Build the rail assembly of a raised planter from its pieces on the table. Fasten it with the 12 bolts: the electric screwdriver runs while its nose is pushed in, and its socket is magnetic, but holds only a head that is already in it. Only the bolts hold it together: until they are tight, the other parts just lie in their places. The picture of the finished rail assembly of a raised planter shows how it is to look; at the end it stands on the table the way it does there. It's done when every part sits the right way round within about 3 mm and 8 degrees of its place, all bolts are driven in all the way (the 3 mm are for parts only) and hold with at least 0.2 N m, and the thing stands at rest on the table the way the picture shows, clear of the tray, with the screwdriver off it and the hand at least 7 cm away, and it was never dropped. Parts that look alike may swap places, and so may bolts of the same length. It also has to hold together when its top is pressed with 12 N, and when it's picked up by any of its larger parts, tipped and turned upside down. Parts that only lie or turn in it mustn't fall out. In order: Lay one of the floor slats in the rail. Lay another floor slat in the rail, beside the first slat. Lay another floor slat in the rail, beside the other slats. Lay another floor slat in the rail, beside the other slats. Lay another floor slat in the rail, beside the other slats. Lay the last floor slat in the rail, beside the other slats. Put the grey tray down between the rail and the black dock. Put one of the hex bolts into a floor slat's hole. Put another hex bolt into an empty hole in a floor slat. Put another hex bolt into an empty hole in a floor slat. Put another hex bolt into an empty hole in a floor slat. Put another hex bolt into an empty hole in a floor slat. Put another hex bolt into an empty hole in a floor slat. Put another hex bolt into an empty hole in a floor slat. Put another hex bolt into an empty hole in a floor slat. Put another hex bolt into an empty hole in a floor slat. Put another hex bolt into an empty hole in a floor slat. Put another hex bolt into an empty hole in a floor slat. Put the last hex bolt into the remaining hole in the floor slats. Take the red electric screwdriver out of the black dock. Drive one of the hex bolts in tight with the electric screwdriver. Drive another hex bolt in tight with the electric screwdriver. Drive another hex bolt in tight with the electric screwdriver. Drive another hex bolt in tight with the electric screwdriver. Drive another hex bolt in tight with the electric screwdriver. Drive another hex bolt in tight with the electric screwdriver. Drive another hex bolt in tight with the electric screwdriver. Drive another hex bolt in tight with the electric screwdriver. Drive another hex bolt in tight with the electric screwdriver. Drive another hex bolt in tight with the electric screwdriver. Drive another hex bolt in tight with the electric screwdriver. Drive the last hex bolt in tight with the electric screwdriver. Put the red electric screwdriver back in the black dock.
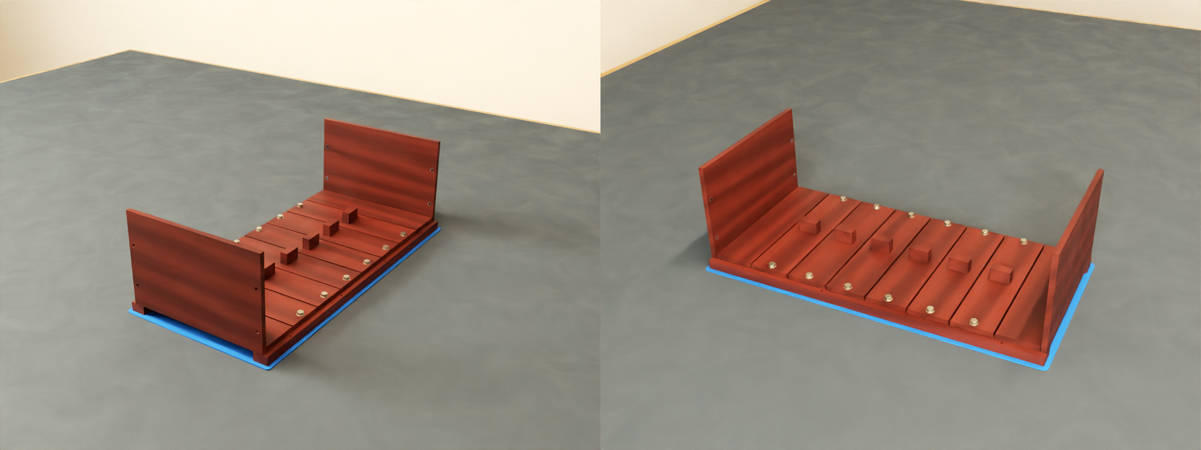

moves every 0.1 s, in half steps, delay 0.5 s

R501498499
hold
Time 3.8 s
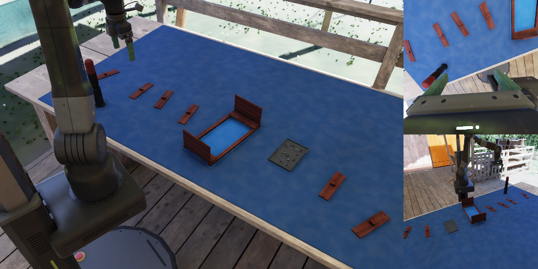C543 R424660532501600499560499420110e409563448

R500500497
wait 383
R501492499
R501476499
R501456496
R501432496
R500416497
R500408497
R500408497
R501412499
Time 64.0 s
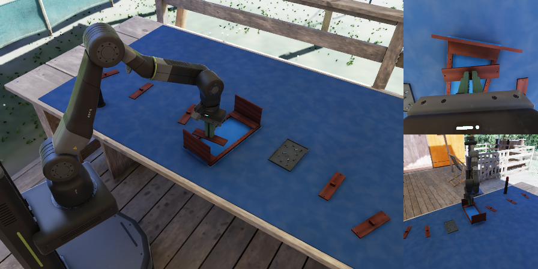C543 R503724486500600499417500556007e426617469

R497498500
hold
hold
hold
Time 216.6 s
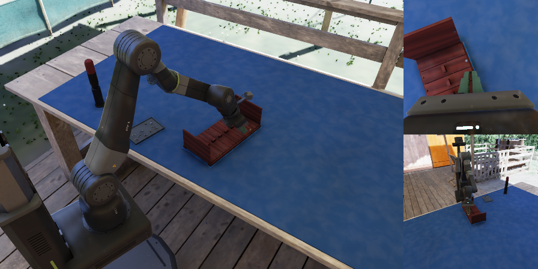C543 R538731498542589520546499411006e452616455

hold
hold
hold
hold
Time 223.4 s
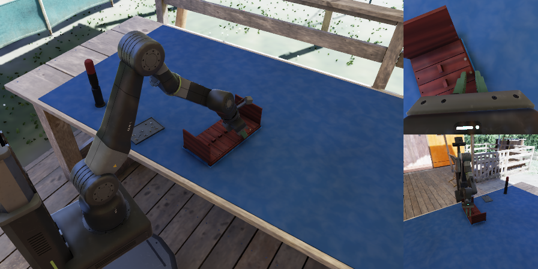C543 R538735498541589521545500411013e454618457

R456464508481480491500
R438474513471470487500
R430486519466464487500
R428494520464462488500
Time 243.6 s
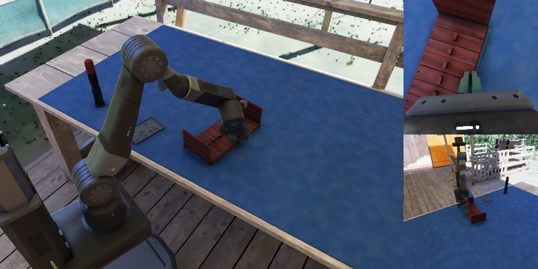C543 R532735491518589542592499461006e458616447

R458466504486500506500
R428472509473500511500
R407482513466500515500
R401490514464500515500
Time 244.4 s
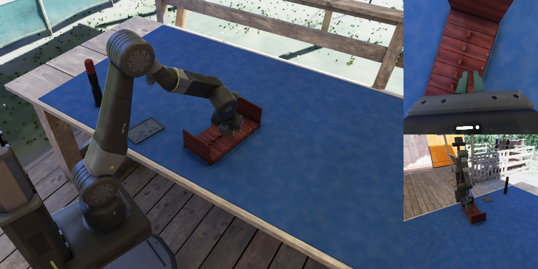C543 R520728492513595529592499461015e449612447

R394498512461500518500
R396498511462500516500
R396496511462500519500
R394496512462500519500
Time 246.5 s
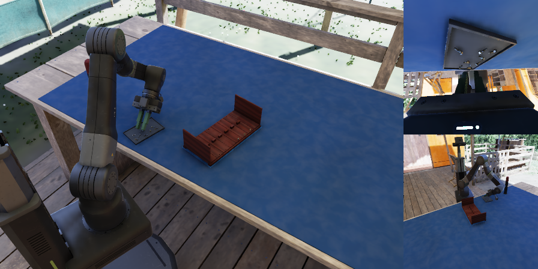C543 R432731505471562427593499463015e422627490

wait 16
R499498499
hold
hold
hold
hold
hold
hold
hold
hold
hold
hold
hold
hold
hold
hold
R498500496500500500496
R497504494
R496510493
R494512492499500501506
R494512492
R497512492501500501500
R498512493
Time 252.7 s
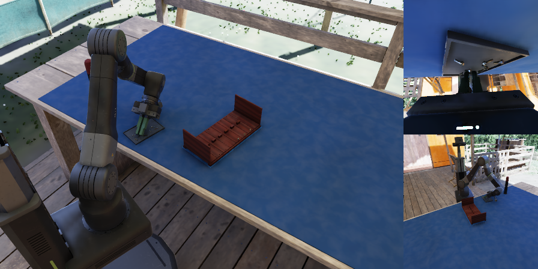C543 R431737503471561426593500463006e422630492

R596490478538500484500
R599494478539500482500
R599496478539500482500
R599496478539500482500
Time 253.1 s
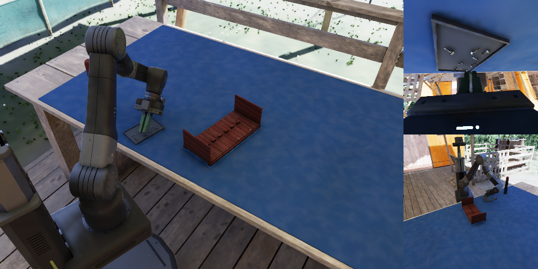C543 R437732502473568432593499463006e424624485

R597494479539500482500
R599492478538500481500
R600492479539502482500
R600490482539500482500
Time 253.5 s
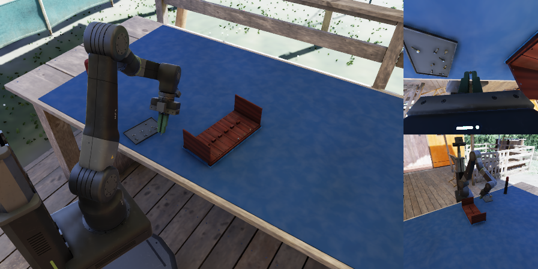C543 R457729497481587454593500462006e429615469

R597490482539500482500
R599490481539502482500
R600490479539502482500
R594492479538500484500
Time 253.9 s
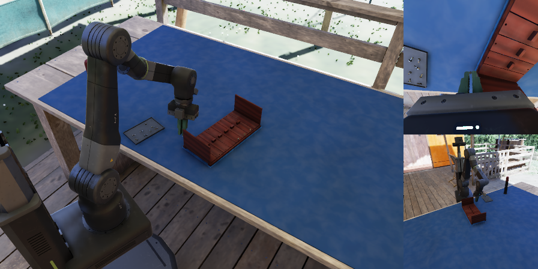C543 R478728493493598480592499462006e433610456

R587496481535500484500
R579506484531502485500
R562516487524502490500
R538522492514500494500
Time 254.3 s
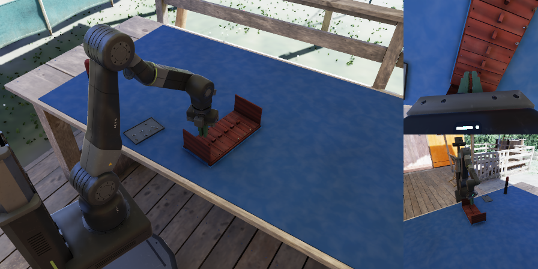C543 R500727489505599510592500461006e437608446

R515524495507500496500
R503514497
hold
hold
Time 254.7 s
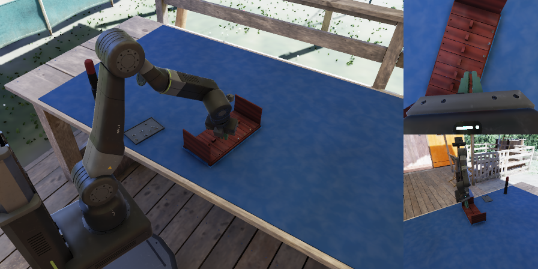C543 R519727485516592535592500461006e445609442

hold
hold
hold
hold
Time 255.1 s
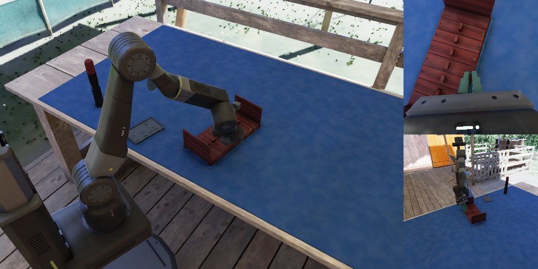C543 R525731484519589542592499460006e451612442

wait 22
R500504500
R499510501
R499510501
R497508500
R499506499
R499504499
R497502500
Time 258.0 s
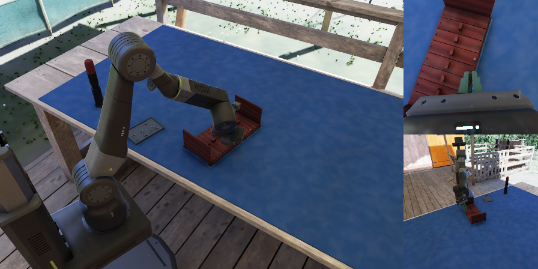C543 R525732484519589542592499460006e451612442

hold
R497500500
R499500501
R501500501
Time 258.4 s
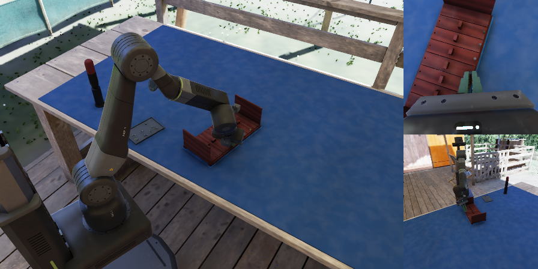C543 R525734484519589542592499460006e453612443

R503500500
R500502497
R500502497500500500500
R499500499
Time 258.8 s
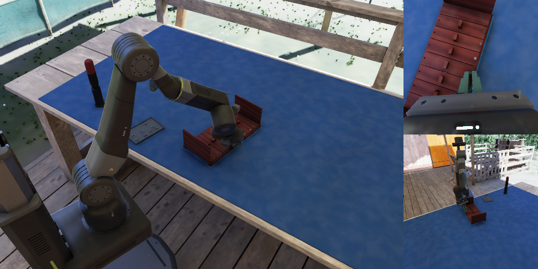C543 R524734484519589542592499460006e453613443

R497500500
hold
hold
hold
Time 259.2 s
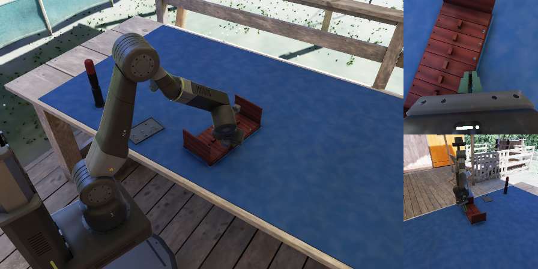C543 R525735484518589542592499460006e453613443

hold
hold
hold
hold
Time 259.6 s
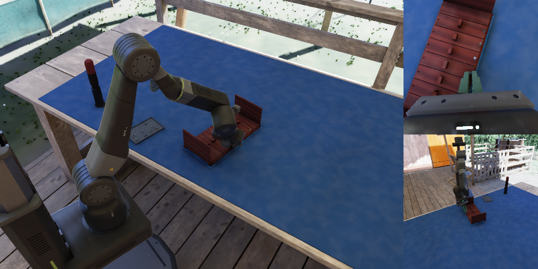C543 R525735484518589542592499460006e453613443

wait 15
R500498500500500500515
R500498500500500500505
hold
hold
hold
hold
R496496499
R490480502500502503500
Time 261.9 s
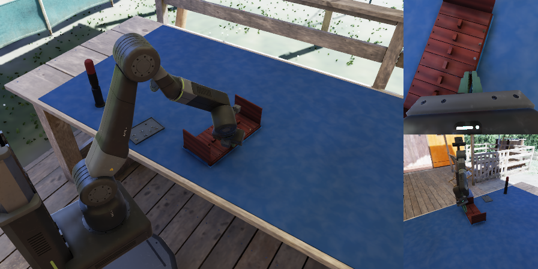C543 R525735484518589542592500460006e453613443

R479466505497504509505
R452466512493510521500
R428472520489516534500
R413484525487520540500
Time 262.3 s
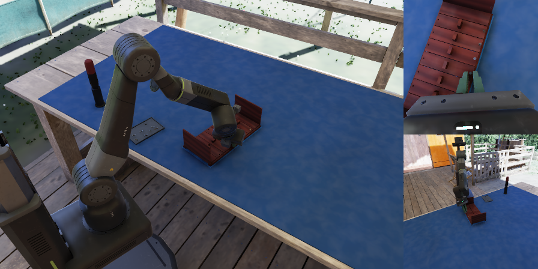C543 R525735484518589542592500460011e454613443

R407492525484522540500
R406498526483524541500
R406498526480524541500
R404496525478522540500
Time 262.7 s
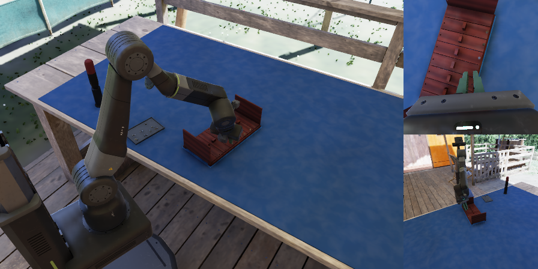C543 R520729485513591539590506457016e448610442

R404496525478522540500
R404498525475524540500
R406498526474522539500
R406496526473522537500
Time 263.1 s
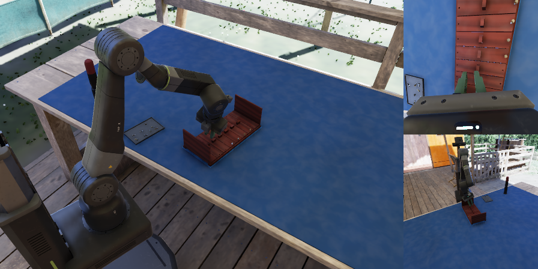C543 R500727491491596528576525440016e443609445

R407494528471522536500
R407496528470520535500
R406496526468520536500
R407496525467518535500
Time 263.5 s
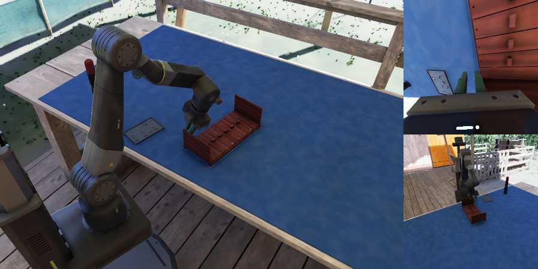C543 R480727496467593515555532423016e440610450

R411498526467516532500
R419508524471514528500
R431520520475512523500
R455528512482508516500
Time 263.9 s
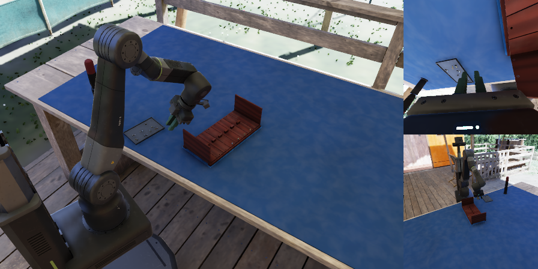C543 R460726502445584502534525409016e440612458

R479528505492504509500
R493516499
R499504499
hold
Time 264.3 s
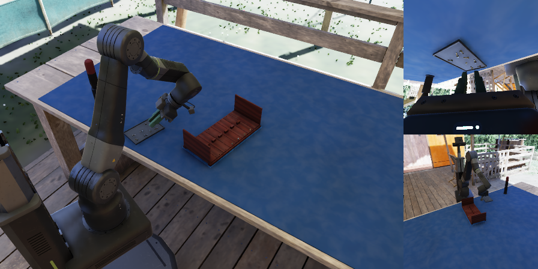C543 R441726508428568491518507402016e439616467

hold
hold
hold
hold
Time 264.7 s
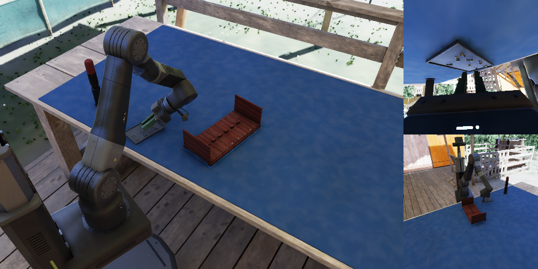C543 R435731510422562488514499401016e441621474

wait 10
R497502497500500500495
R493506499500498500500
R490510499
R490512499500498500505
R490512499500498500500
R493512499500498500500
R494512497500498500500
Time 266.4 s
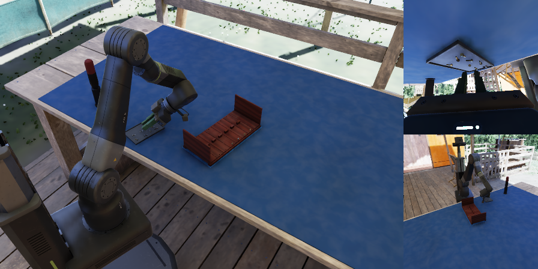C543 R435732510422562489514500401016e441621474

R496512499
R497508497
hold
hold
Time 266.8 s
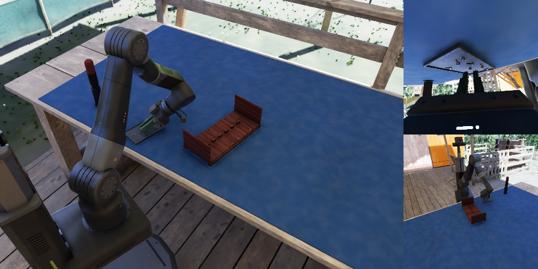C543 R433734510422562487516499401011e441622476

R499500499500500500489
hold
hold
hold
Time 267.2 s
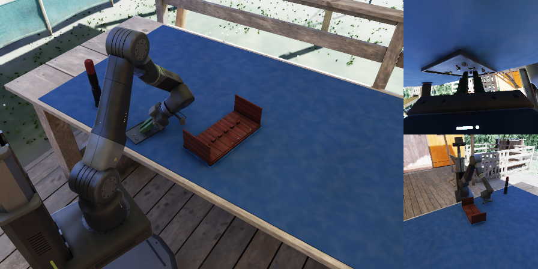C543 R432737510422561486517499401011e441624478

hold
hold
hold
hold
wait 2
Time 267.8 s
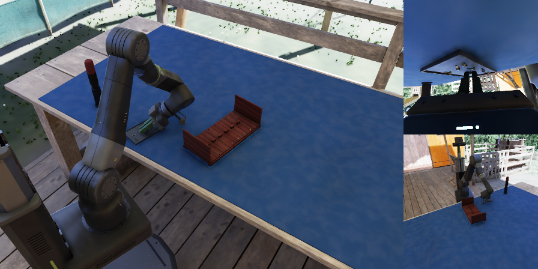C543 R432737510422561486517499401006e441624478

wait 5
R501498499
R507484496498500496500
R515464490496502490500
R539450482492506479500
R567446473487508468500
R588450465482512458500
R597458462481514454500
R601464461483516451500
R602468462485516449500
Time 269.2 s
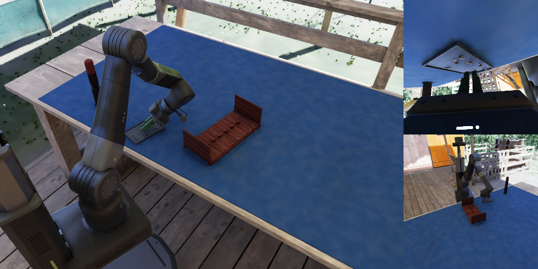C543 R435732508426565486516496401006e440621475

R602476462485516449500
R604484464488518449500
R604492464490518449500
R602500462490520449500
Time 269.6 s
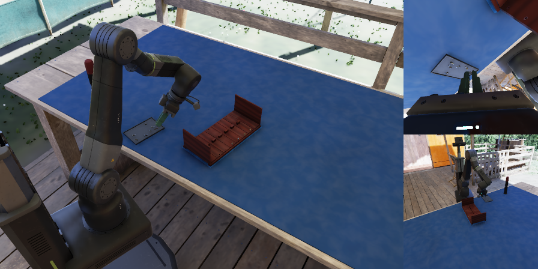C543 R454722502447583483502481402006e436613462

R601510464493520449500
R601516464497518448500
R600522462497518448500
R594528465500518450500
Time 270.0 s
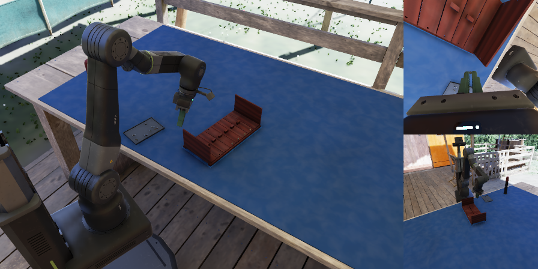C543 R477717494478595479480475405006e433609454

R584534470500514456500
R569540474501512465500
R543540483501508476500
R521538492501502487500
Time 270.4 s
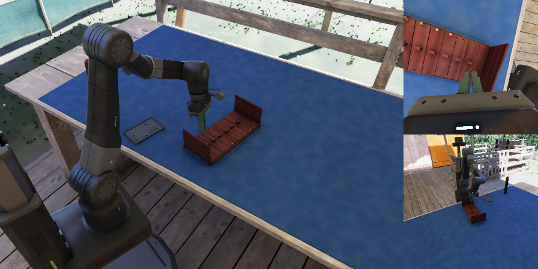C543 R499719486511596476459483411006e435609452

R507524496503500494500
hold
hold
hold
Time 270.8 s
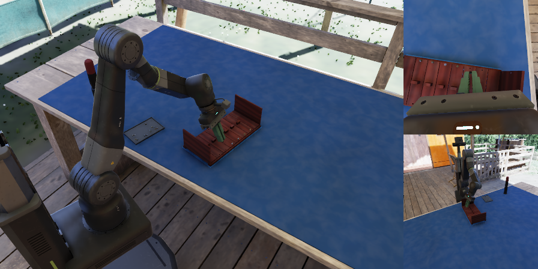C543 R516727480536590474446497416006e440611455

hold
hold
hold
hold
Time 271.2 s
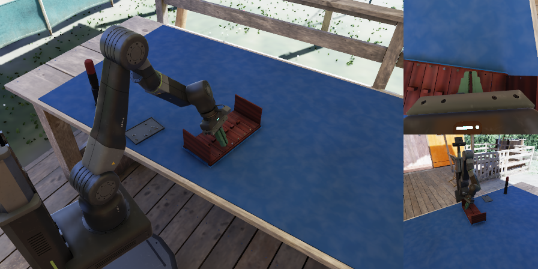C543 R517731480539589475446500416006e444613457

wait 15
R500506497
R498514496
R498514496
R498510496
R499506499
R497504500
hold
R500500500
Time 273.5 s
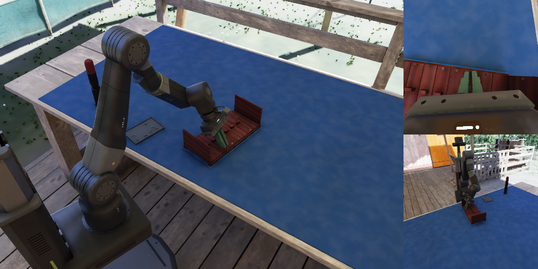C543 R517733480539589475446500416006e444614458

hold
R501500499
R500500497
R498498496
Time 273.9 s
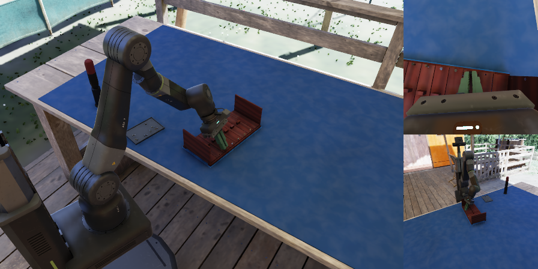C543 R517735479539588475446500416006e445614458

R497498497
R497500500
hold
hold
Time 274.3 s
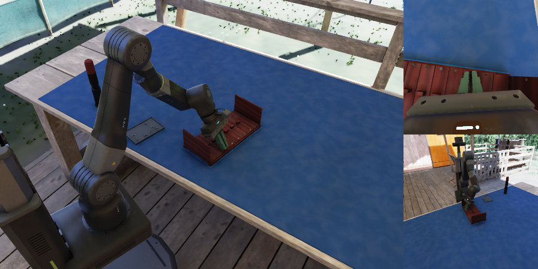C543 R518735479539589475446500416006e446615459

hold
hold
hold
hold
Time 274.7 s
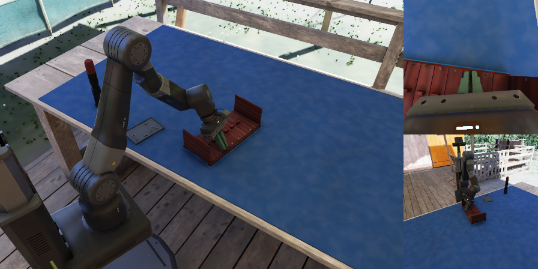C543 R517735479539589475446500416006e445615459

hold
hold
hold
hold
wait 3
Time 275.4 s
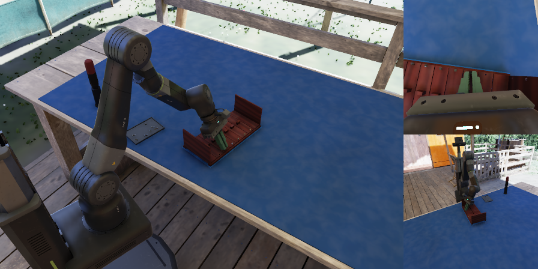C543 R517735479539589475446500416006e445615459

hold
hold
hold
hold
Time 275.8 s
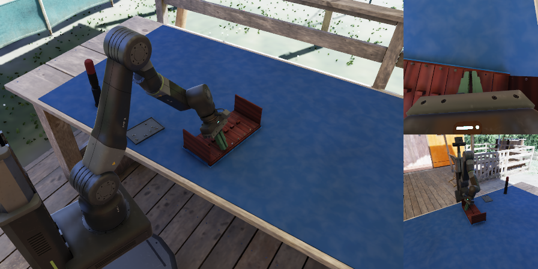C543 R517735479539589475446500416006e445615459

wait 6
R500500497500500500515
R500500497500500500505
hold
hold
hold
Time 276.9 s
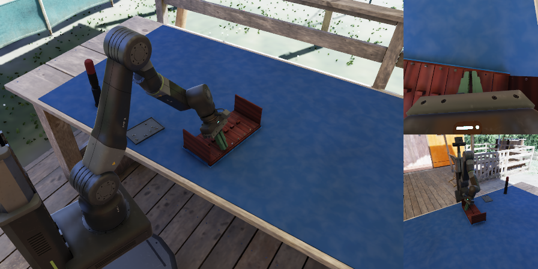C543 R517735479539589475446500416006e445615459

hold
R499498499
R497484500500500503500
R494464500503500506504
R484440502507500513500
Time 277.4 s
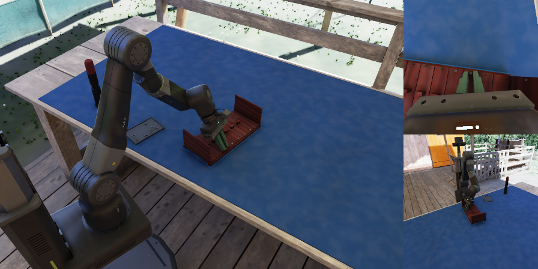C543 R517735479539589475446500416011e446615459

R472422503510500518500
R451420508513498524500
R430428513516498529500
R413440516519498535500
